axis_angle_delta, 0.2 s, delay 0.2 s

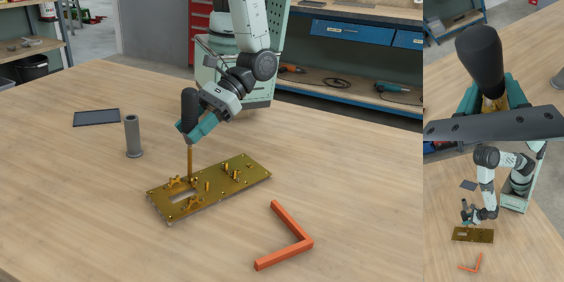R 252 384 157, 80 26 -54, 32 -95 2, 41. Camera 401 960 506, -28 -80 -53, -95 31 4

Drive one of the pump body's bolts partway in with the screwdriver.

position: 0.1 0.0 -0.1; rotation: 0.48 -0.86 -0.17 0.1; gripper: 0.1
